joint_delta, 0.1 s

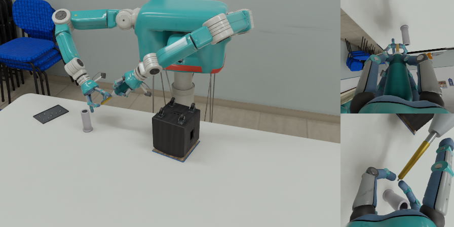R joints 15 90 -44 120 -64 28 -149, 361 -321 879, 31 64 -71, 91 -42 1, 11, tips 0 -12 111, 94 0 111, 0 12 111, -94 0 110. L joints 108 11 -106 83 -31 14 83, 373 -217 976, -8 -74 -67, 83 32 -45, 26, tips 0 20 122, 20 0 122, 0 -20 122, -21 0 122. Torso joints 459. Base. Camera 1589 264 1693, -82 -17 -55, -20 98 -1

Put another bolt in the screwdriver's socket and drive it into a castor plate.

R490498505493510502483500t500500500i502500498m500500500r498500499 L501501500501500500500485t500470479i458506462m500538471r541506465 B500500500
